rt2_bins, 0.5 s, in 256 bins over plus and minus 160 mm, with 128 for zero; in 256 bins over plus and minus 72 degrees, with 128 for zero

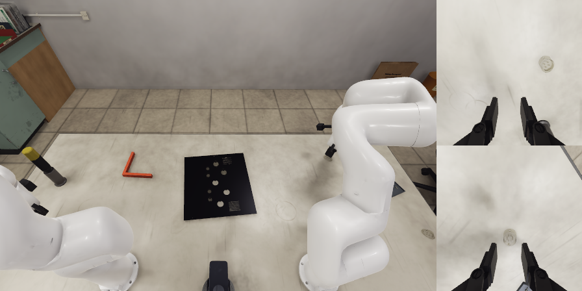R 545 -523 65, -1 0 -100, 70 -71 -1, 39. L 233 645 98, 0 0 -100, 31 95 0, 36. Camera -82 0 806, 66 0 -75, 0 -100 0

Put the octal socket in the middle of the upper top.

0 128 128 128 128 128 128 144 116 193 114 127 128 170 145
